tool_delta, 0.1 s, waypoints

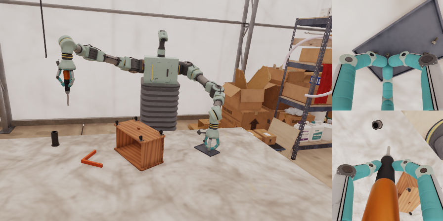R -575 312 1335, -4 100 -5, 89 6 46, 22, tips 0 -21 145, 15 8 145, -16 10 145. L 331 689 1325, -4 100 -9, -59 5 81, 4, tips 0 10 133, 8 -5 132, -9 -5 133. Base. Camera 705, 2 31 95, 100 -6 0

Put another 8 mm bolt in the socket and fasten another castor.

R500501499500500500498t500530481i465479469m536478468 L499500511499501499501t500501500i500500500m500500500 B500500500
